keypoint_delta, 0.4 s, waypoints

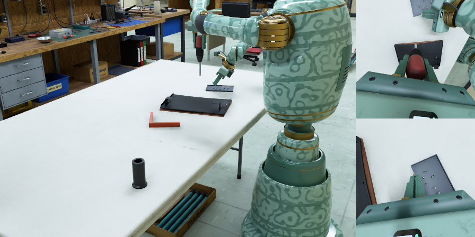R 189 594 1920, -45 83 33, 39 -15 91, 2. L 98 379 1824, 0 100 -1, 81 -1 -59, 36. Base. Camera 648, -1 38 92, 100 2 0

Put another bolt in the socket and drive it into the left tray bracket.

R501517443449446531459446536 L511505518491501507507501495
